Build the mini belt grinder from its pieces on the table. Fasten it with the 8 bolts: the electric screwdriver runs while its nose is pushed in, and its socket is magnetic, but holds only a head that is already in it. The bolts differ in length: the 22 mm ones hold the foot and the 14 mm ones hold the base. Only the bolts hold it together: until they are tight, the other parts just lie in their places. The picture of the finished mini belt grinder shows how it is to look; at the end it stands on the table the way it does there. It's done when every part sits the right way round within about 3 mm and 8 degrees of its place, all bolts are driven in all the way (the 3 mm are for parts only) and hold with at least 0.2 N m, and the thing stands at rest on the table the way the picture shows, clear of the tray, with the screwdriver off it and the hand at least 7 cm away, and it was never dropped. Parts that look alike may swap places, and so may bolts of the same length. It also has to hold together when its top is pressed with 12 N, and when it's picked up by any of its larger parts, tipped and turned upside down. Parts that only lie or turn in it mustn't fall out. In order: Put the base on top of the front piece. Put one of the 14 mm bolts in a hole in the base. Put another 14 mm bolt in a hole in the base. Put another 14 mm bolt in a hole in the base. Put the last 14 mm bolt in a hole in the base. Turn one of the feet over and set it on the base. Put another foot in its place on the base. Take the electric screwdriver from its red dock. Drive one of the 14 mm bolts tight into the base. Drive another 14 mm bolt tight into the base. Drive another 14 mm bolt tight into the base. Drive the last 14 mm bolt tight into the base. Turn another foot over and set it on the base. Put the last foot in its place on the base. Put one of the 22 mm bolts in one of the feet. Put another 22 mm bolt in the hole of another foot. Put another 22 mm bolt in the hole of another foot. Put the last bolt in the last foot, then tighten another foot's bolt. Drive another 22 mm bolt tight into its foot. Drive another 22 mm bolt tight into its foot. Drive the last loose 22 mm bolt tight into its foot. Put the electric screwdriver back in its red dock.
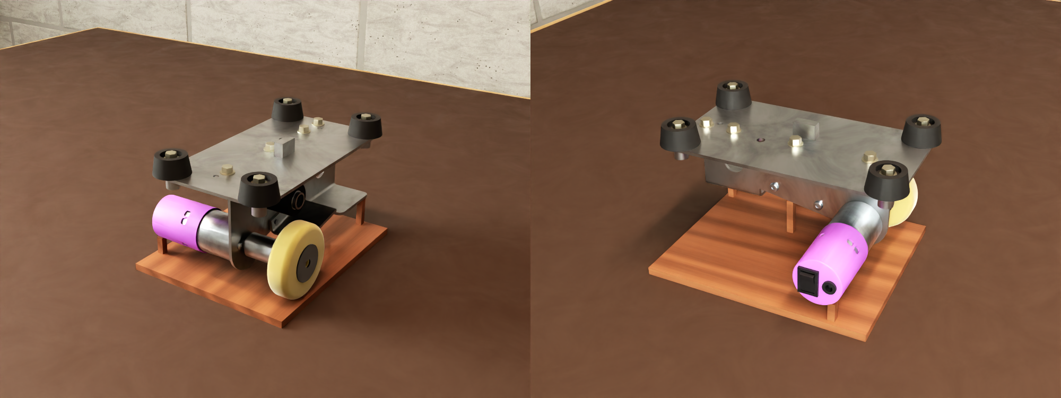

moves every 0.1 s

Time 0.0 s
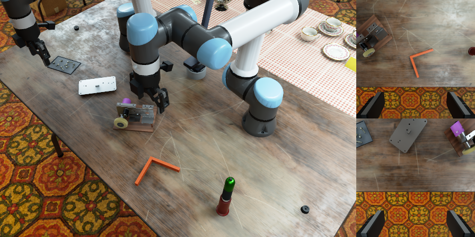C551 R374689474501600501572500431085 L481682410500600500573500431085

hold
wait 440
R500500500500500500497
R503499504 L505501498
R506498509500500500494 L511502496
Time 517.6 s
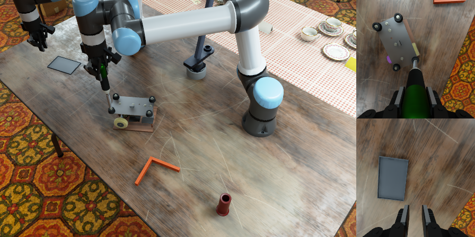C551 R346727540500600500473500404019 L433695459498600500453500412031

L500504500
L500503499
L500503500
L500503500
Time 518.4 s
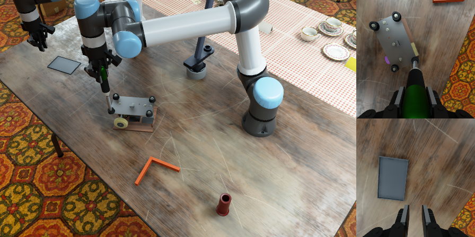C551 R346727540500600500473500404019 L432698459498600500453499412031

hold
L501504500
L501503500
L501500500
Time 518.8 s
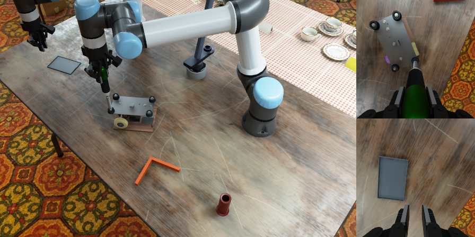C551 R346727540500600500473500404019 L432698459497600500453499412031

L501499500
L501499500
L500499500
hold
L500499500
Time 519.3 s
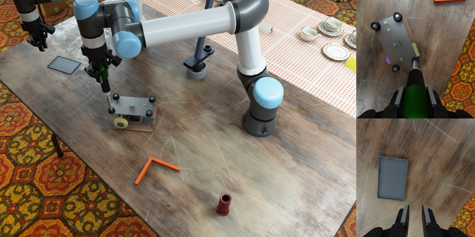C551 R346727540500600500473500404019 L433698459498600500453499412031

L500501500
L500502500
L500503500
L500504500
L500504500
L500504500
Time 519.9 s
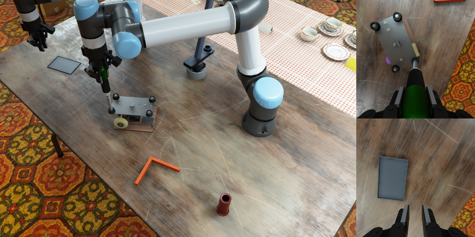C551 R346727540500600500473500404019 L433698459498600500453499412031

L500504500
L500504500
hold
L500504500
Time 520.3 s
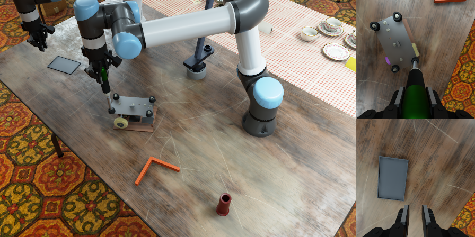C551 R346727540500600500473500404019 L433698459498600500453499412031

L500504500
hold
L500504500
hold
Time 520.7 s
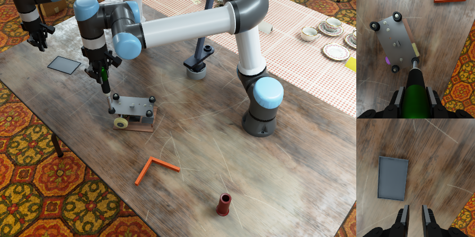C551 R346727540500600500473500404019 L433699459498600500453499412031

L500504500
L500505500
hold
hold
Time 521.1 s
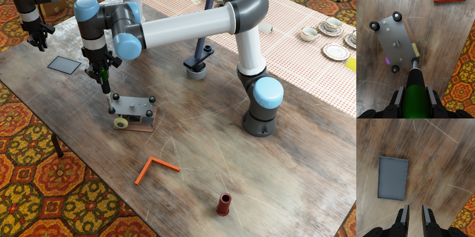C551 R346727540500600500473500404019 L433699459498600500453499412031

hold
L500504500
hold
L500504500
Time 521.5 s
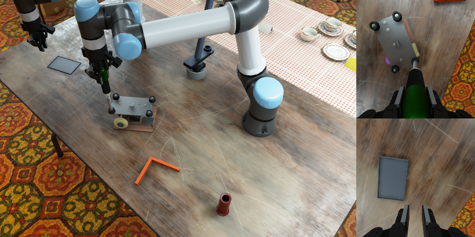C551 R346727540500600500473500404019 L433699459498600500453499412031

hold
L500504500
hold
L500504500
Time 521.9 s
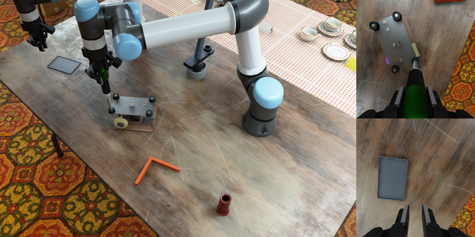C551 R346727540500600500473500404019 L433699459498600500453499412031

hold
L500504500
hold
L500505500
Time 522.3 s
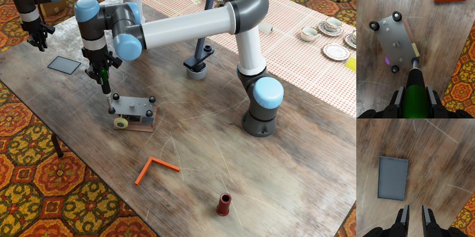C551 R346727540500600500473500404019 L433700459498600500453499412031

hold
hold
hold
hold
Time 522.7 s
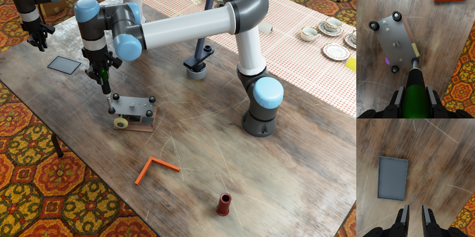C551 R346727540500600500473500404019 L433700459498600500453499412031

L500505500
hold
hold
hold
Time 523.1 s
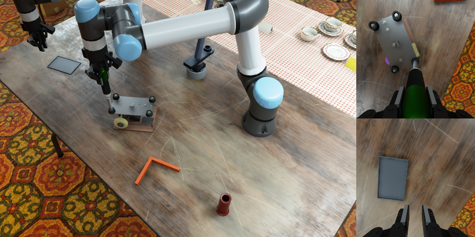C551 R346727540500600500473500404019 L433700459498600500453499412031

hold
L500505500
hold
hold
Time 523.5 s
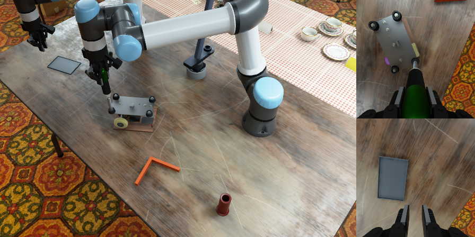C551 R346727540500600500473500404019 L433700459498600500453499411031

hold
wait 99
L500501500
L500495500
L502487499
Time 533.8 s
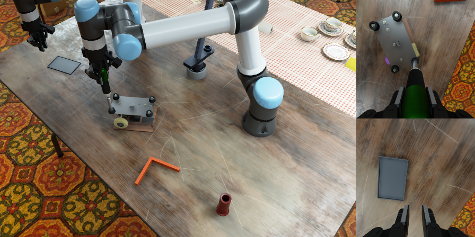C551 R346727540500600500473500404019 L433699459498600500453499412031

L505480496
L514475489
L523479480
L530482473
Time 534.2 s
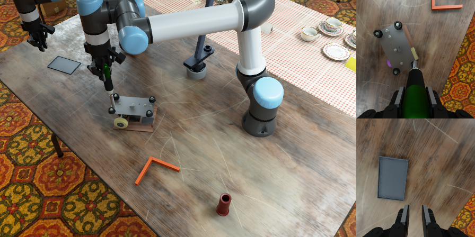C551 R346727540500600500473500404019 L438691454498600500453499412031

L535487469
L537489467
L538490466
L539492465
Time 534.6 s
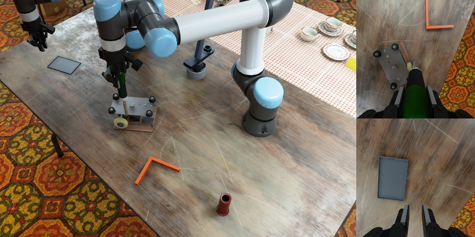C551 R346727540501600500473500404019 L454686439498600501453500412031

L538493466
L538494465
L538495466499500500500
L538497466
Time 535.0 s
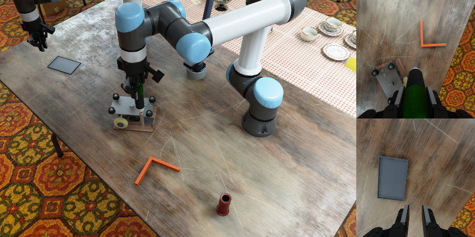C551 R346727540501600500473500404019 L471684424497600501453500412031

L539497465
L537497466
L538498466
L538499466
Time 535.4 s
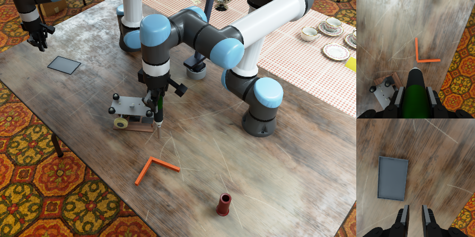C551 R346727540501600500473500404019 L488683409497600501453499412031

L539500465
L539501465
L539501465
L539502464
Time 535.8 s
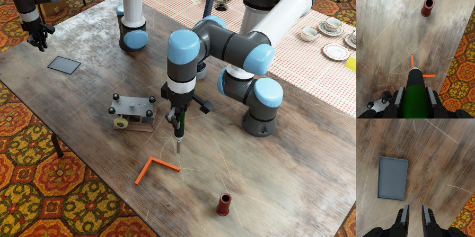C551 R346727540501600500473500404019 L505684393497600501453499412031

L539504465
L538505466
L538505465
L538507465
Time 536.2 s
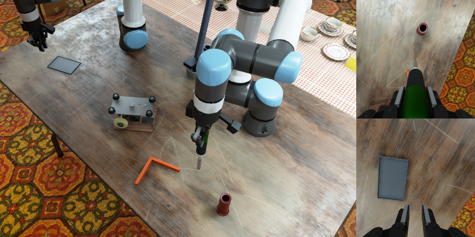C551 R346727540500600500473500404019 L522686378497600501453499412031

L538508465
L535510468
L531513472
L525515478
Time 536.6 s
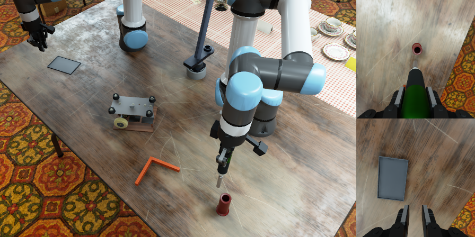C551 R346727540500600500473500404019 L537691364497600501453499412031

L516514486
L509512491499500499500
L503510497
L500506499
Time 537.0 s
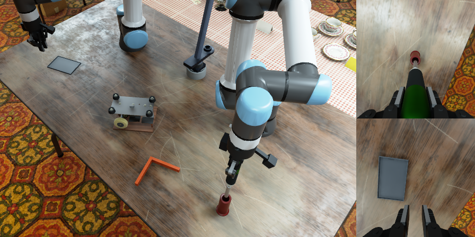C551 R346727540500600500473500404019 L542697360497600501453499412031

L500501500
hold
hold
hold
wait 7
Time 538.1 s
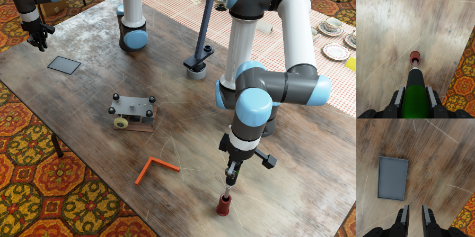C551 R346727540500600500473500404019 L542698360498600500453499412031

L500501500
L500505500
L500510500
L500515500
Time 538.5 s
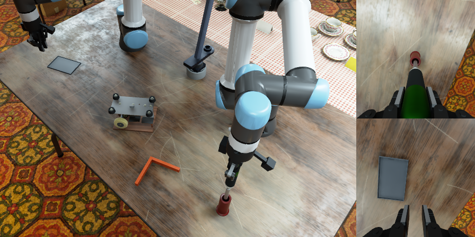C551 R346727540500600500473500404019 L542701360498600500453499412031

L500521500
L500528500
L500533500
L501534501
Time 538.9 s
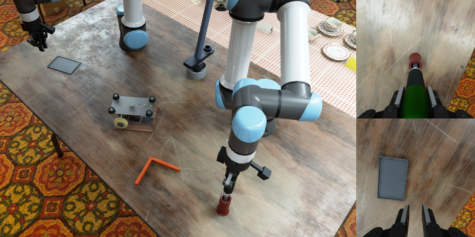C551 R346727540500600500473500404019 L542714360498600501453499412031

L501529501
L500522500
L500515499
L500510500
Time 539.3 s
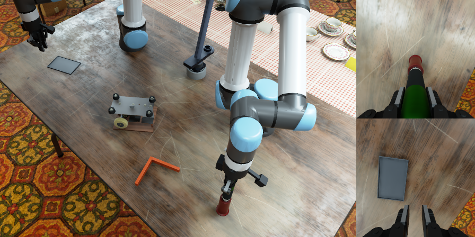C551 R346727540500600500473500404019 L542724359498600500453499412031

L500506500
hold
hold
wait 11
L501500500499500500515
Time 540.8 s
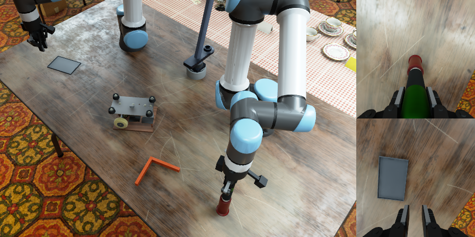C551 R346727540500600500473500404019 L542725360497600500453499412031

hold
L500500500500500499500
hold
hold
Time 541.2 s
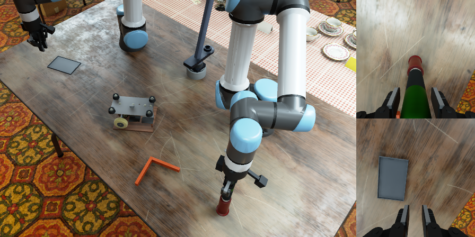C551 R346727540500600500473500404019 L542725360498600500453499412046

L500498500
L500493500
L500486500
L499479500
